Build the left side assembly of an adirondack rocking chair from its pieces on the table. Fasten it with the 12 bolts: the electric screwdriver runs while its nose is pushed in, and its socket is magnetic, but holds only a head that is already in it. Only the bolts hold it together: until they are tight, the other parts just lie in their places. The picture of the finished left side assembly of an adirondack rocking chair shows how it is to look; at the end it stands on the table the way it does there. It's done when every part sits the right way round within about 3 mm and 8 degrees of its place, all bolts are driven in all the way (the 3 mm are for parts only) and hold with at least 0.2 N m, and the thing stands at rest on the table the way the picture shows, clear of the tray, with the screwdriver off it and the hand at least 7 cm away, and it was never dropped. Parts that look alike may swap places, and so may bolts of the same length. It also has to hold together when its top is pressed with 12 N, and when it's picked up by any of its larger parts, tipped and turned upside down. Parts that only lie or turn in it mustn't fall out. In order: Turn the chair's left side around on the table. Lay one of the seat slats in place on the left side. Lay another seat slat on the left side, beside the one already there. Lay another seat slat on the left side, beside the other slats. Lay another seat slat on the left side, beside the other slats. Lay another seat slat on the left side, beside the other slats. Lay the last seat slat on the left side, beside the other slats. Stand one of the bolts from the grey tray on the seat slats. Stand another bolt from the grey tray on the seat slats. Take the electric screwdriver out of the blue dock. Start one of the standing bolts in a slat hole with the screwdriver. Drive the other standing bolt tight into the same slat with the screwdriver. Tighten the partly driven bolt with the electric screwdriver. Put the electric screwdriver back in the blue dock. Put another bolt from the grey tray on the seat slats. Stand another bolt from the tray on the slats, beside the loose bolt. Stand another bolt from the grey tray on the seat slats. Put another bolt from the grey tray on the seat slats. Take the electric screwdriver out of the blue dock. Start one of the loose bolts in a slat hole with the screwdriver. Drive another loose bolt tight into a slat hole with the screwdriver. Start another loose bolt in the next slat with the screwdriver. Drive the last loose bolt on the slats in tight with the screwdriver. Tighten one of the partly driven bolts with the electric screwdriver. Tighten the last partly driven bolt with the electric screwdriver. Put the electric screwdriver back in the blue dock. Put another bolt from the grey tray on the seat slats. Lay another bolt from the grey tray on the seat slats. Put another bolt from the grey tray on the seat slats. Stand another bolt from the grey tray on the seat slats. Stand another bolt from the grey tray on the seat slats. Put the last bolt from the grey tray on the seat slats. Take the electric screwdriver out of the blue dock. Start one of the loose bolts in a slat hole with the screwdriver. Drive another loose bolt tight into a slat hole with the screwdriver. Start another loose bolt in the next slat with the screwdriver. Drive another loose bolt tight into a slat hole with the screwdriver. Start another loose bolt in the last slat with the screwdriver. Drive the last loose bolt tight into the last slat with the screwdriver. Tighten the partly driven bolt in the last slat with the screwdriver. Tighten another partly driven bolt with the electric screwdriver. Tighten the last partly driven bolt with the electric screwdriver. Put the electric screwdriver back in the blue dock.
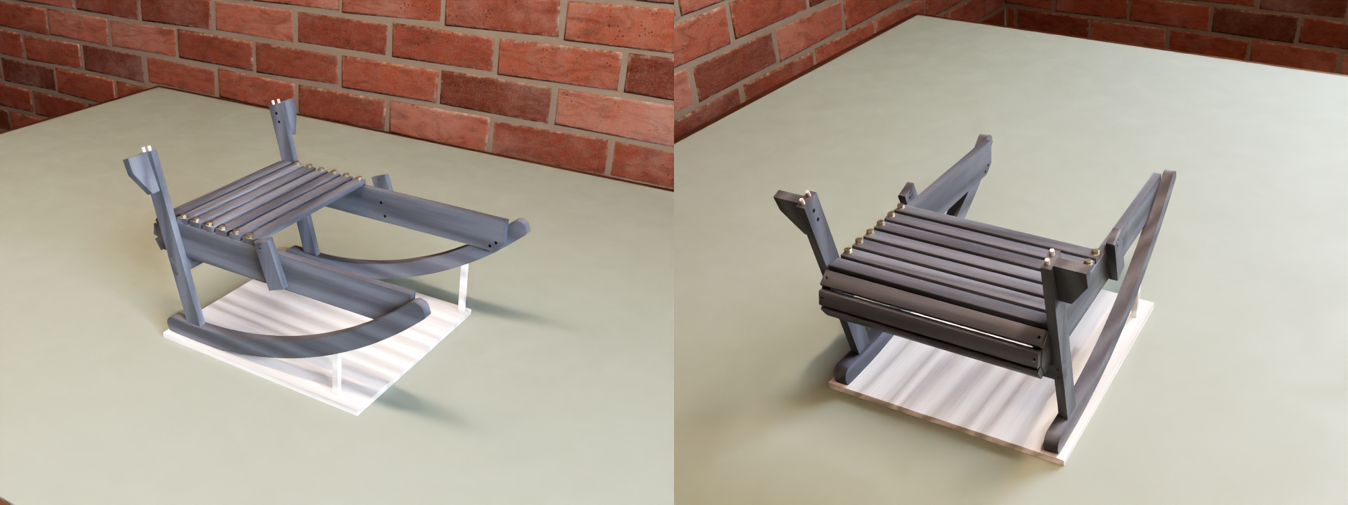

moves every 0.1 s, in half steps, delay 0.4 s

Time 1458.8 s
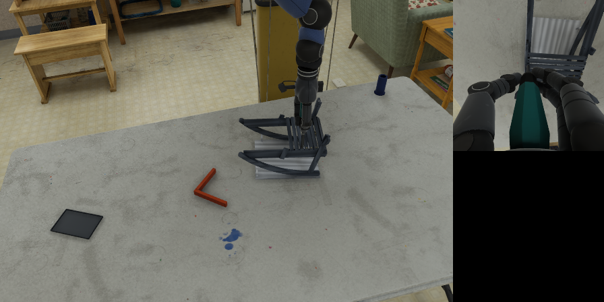C542 R548700505499600499502501600018t500477676i515515677m485519677e483561576

R500498503
hold
R501498501
hold
R504498501t500521491
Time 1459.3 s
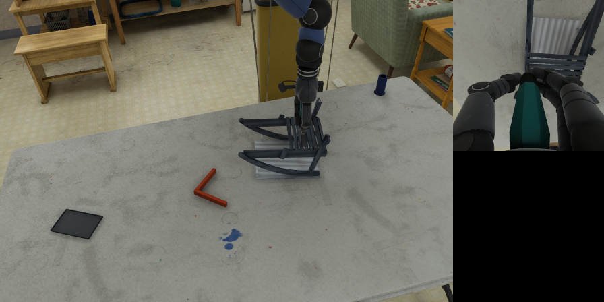C542 R548700505499600498502502600018t500477676i515515677m485519677e483561576

hold
R504498504m500482493
R503498506
R500498506
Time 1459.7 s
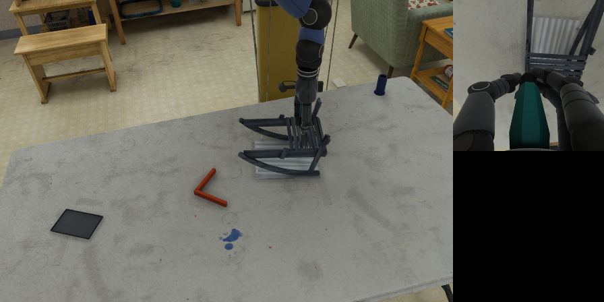C542 R548700505499600499502501600018t500477676i515515677m485519677e483561576

hold
R500498503
hold
hold
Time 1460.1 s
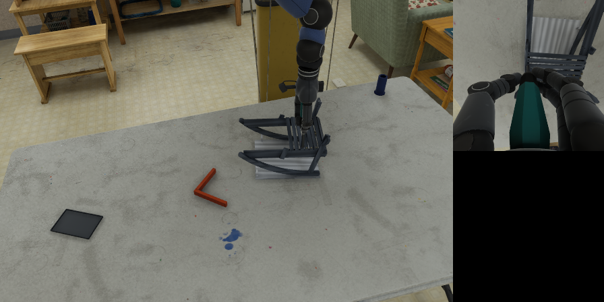C542 R548700505499600498502502600018t500477676i515515677m485519677e483561576

hold
hold
hold
hold
hold
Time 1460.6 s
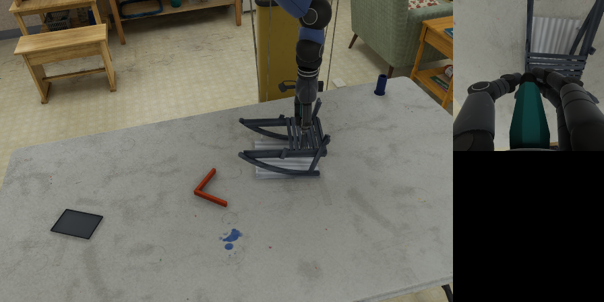C542 R548700505499600498502502600018t500477676i515515677m485519677e483561576

hold
hold
hold
hold
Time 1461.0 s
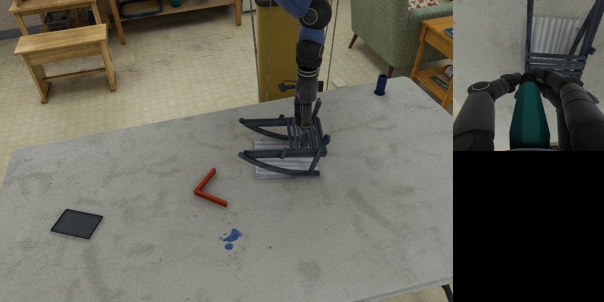C542 R548700505500600498502502600018t500477676i515515677m485519677e483561576

hold
hold
hold
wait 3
R501496501
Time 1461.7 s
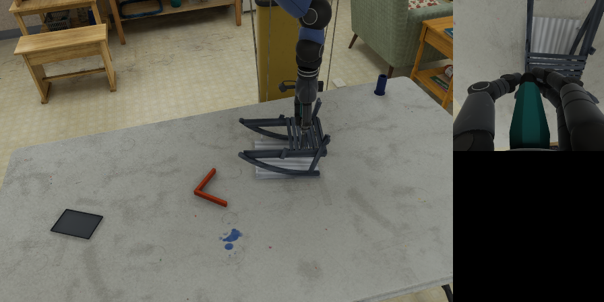C542 R548700505500600498502502600018t500477676i515515677m485519677e483561576

R501492501e514500497
R500488503
hold
hold
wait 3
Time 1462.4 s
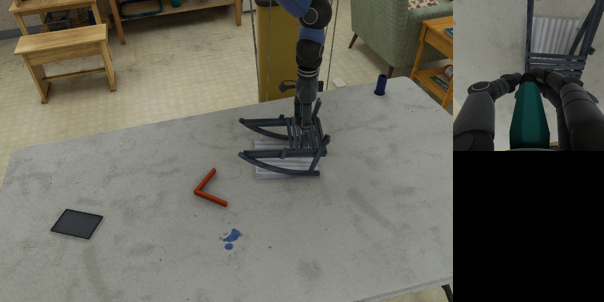C542 R548700505499600499502501600018t500477676i515515677m485519677e483560576

hold
hold
R503498503
hold
hold
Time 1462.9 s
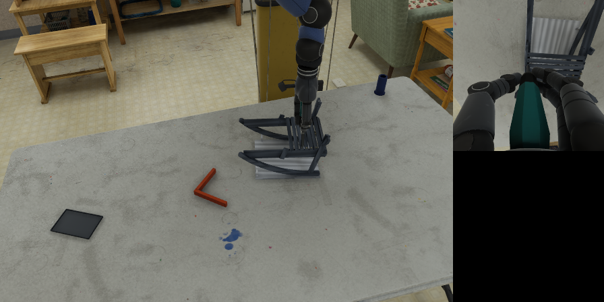C542 R548699505499600499502501600018t500477676i515515677m485519677e483560576

R501496501
R502498504
hold
hold
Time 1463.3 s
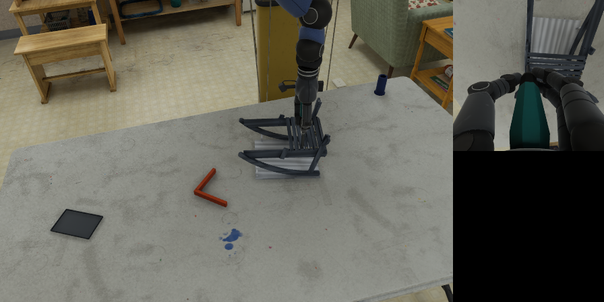C542 R548700505499600499502501600018t500477676i515515677m485519677e483560576

R500496503
R500498503
hold
R501498501
hold
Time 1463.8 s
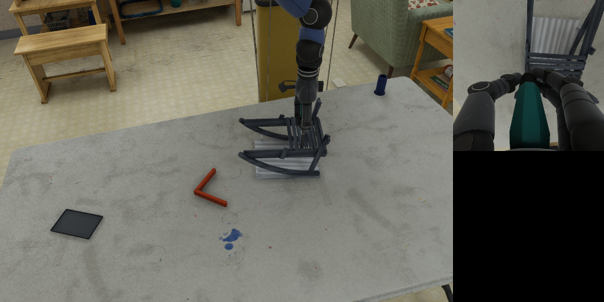C542 R548700505499600498502502600018t500477676i515515677m485519677e483560576

hold
hold
R503496503
hold
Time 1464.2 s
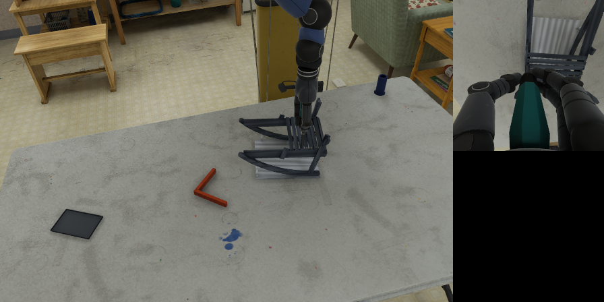C542 R548700505499600499502501600018t500477676i515515677m485519677e483560576

hold
hold
R502496504
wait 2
R501498501
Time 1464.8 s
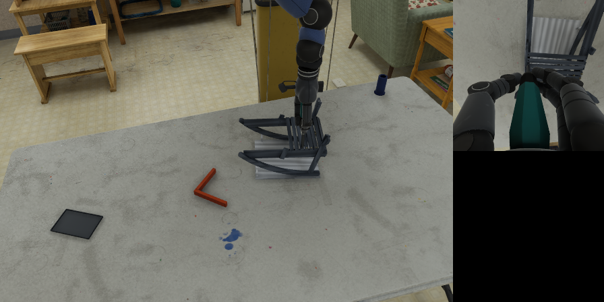C542 R548700505499600499502501600018t500477676i515515677m485519677e483560576

hold
hold
hold
hold
hold
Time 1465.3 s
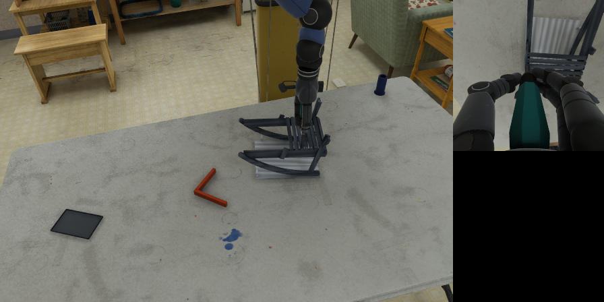C542 R548700505499600498502502600018t500477676i515515677m485519677e483560576

hold
hold
hold
hold
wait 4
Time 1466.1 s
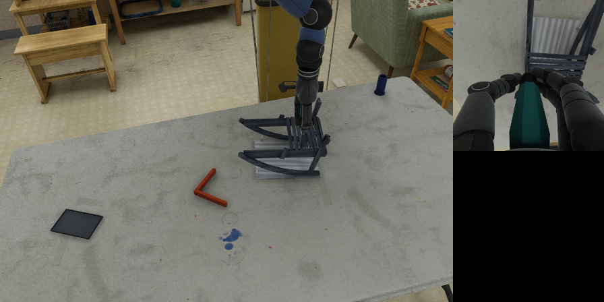C542 R548700505499600499502501600018t500477676i515515677m485519677e483560576

hold
hold
hold
hold
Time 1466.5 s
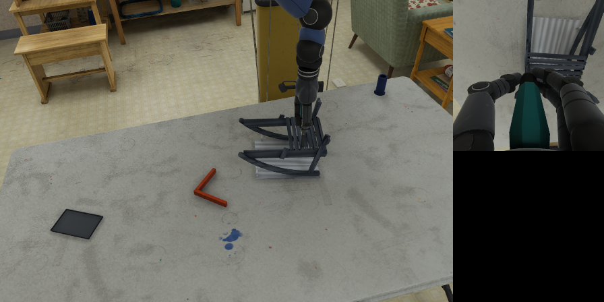C542 R548700505499600499502501600018t500477676i515515677m485519677e483560576

hold
hold
hold
R500500503
R500502503
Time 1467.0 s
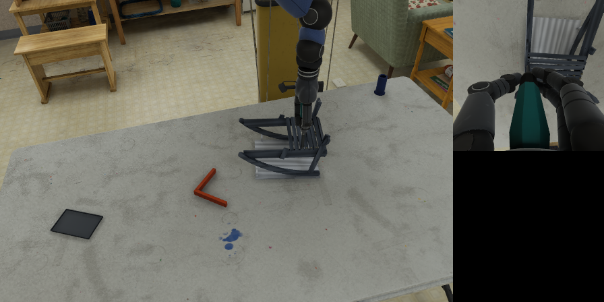C542 R548700505499600499502501600018t500477676i515515677m485519677e483560576

R500504503
hold
R500502503
hold
R502502504
hold
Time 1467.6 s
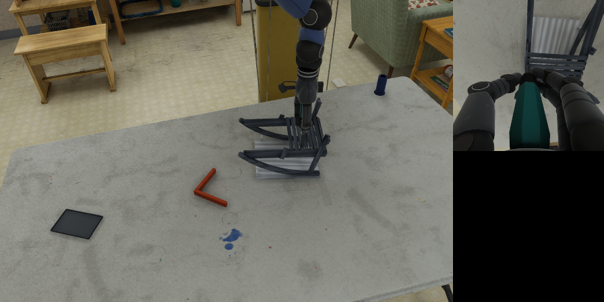C542 R548701505499600499502501600018t500477676i515515677m485519677e483561576

hold
R503502503
hold
hold
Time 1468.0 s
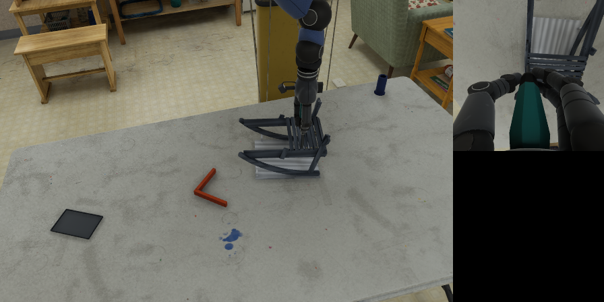C542 R548701505499600498502502600018t500477676i515515677m485519677e483561576

hold
hold
hold
hold
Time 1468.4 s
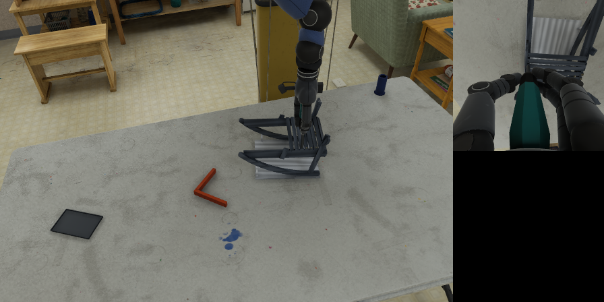C542 R548701505499600498502502600018t500477676i515515677m485519677e484561576

hold
hold
hold
hold
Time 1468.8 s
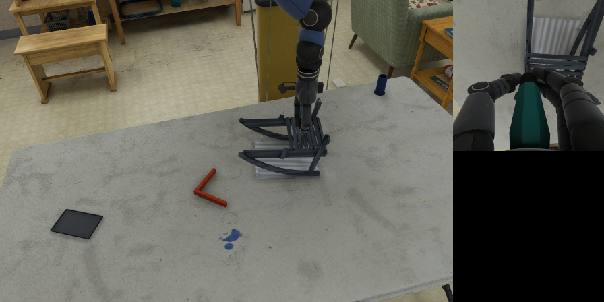C542 R548701505499600498502502600018t500477676i515515677m485519677e484561576

hold
hold
hold
hold
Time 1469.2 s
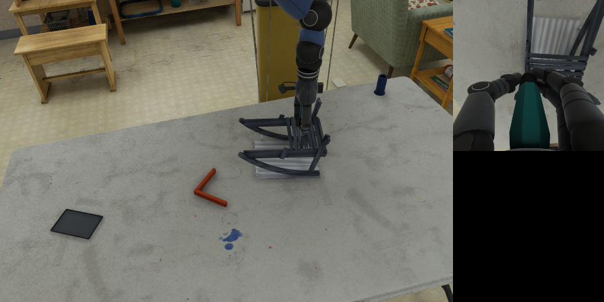C542 R548701505499600498502502600018t500477676i515515677m485519677e484561576

hold
hold
hold
hold
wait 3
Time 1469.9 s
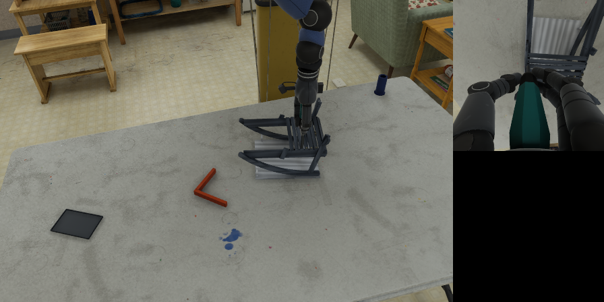C542 R548701505499600498502502600018t500477676i515515677m485519677e484561576

hold
hold
hold
hold
hold
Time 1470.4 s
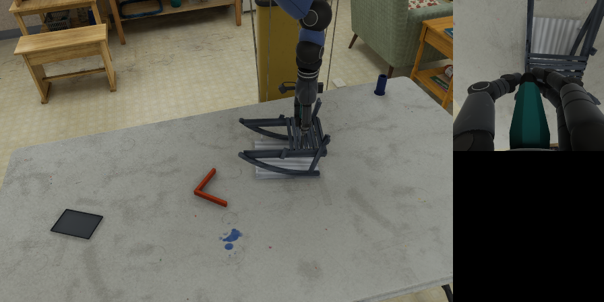C542 R548701505499600498502502600018t500477676i515515677m485519677e484561576

hold
hold
hold
hold
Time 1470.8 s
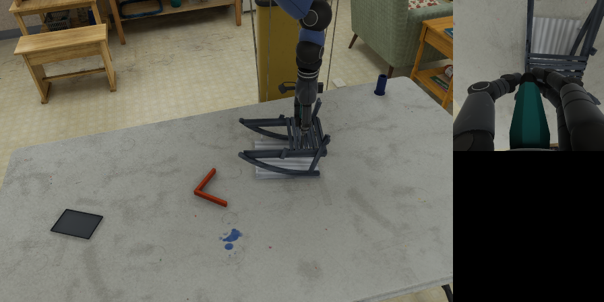C542 R548701505499600498502502600018t500477676i515515677m485519677e484561576

hold
R502496504
R502494507496500499500
R501496523480500501500
R502500538467500499500
R501502545462500500500e424522519
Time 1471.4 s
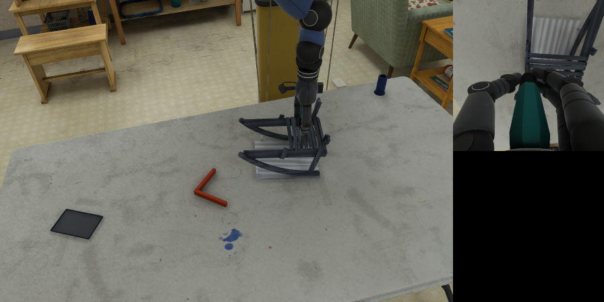C542 R548701505499600498502502600018t500477676i515515677m485519677e484561576

R503506544460500498500
R503508541460500498500i500486494
R503510541459500500500
R504512540460500501500e466542512
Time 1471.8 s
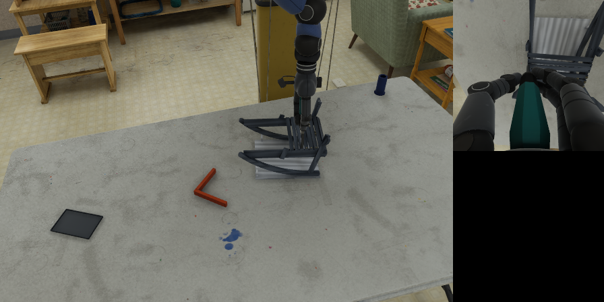C542 R548701509499598482502518598018t500477676i515515677m485519677e476559578

R501510534466500498500e461560515
R499502518480500498500
R497498509
R503484500t500521492i500485494m500481492
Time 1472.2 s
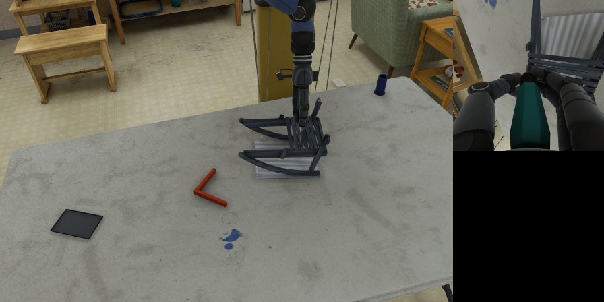C542 R548703516498590457502543590018t500477676i515515677m485519677e464564581

R504492504
R503492503
hold
hold
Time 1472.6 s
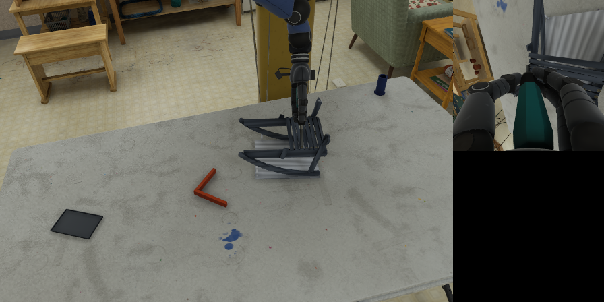C542 R548704519498582443502557582018t500477676i515515677m485519677e459570583

hold
hold
hold
hold
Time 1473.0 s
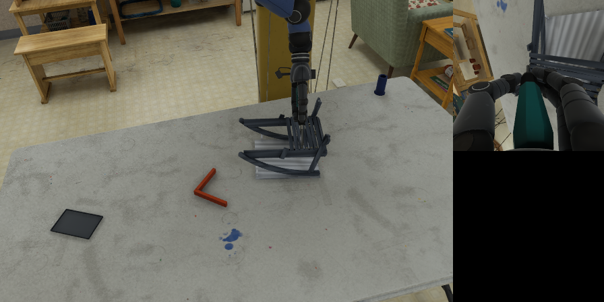C542 R548703519498582443502557582018t500477676i515516678m485519677e459570584

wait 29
Rt500520492
hold
hold
hold
hold
hold
hold
hold
hold
hold
hold
hold
hold
hold
R502494504
R503492506
R503490506
R505486510504500501500
R505480515508500500500
R509476522513500501500
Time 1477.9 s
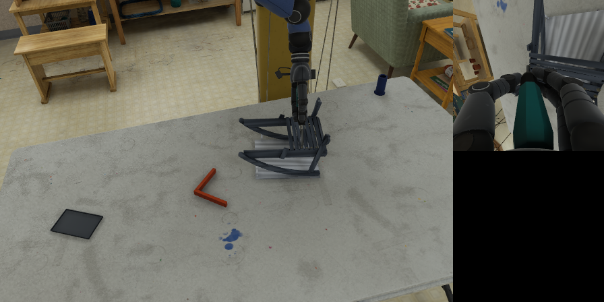C542 R548703519498582443502557582018t500477676i515515678m485519677e459570584

R511476529518500501500
R515476536527500501500
R517478541533500501500
R518478545535500500500
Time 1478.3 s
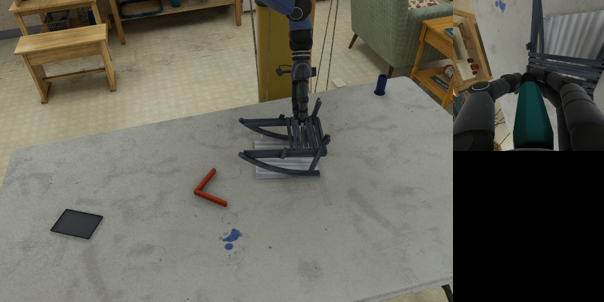C542 R549701521499584445502555584018t500477676i515515678m485519677e459569584

R515478548537500502500
R515478545535500500500e521486492
R515478539533502501500
R514480535528502502500
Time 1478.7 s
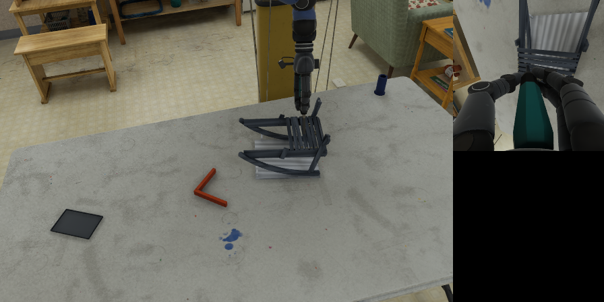C542 R552698529499592461502539592018t500477676i515515678m485519677e460565583

R512484528524500501500
R509488520517500500500
R506492514511500500500
hold
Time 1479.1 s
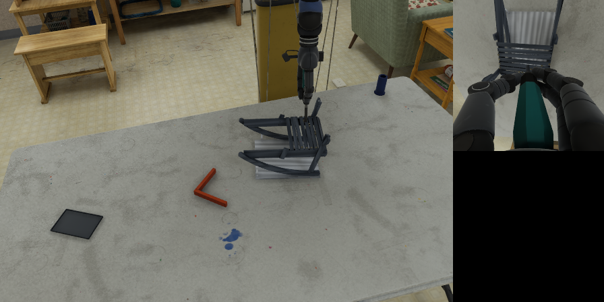C542 R555695538499599485502515599018t500477676i515515678m485519677e464562582

hold
hold
hold
hold
